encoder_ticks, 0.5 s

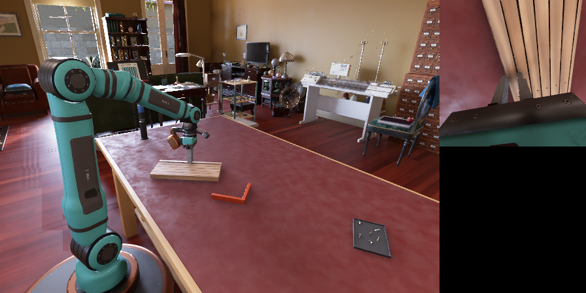R joints 13 -2 120 -4 69 -118, 550 -130 36, -13 -3 -99, -95 -28 14, 20. Base. Camera -438 -710 578, 85 36 -38, 39 -92 0
2199,2026,3411,2004,2836,702,20,0,0,2048

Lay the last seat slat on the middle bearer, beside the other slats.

2199,2027,3411,2004,2835,696,35,0,0,2048
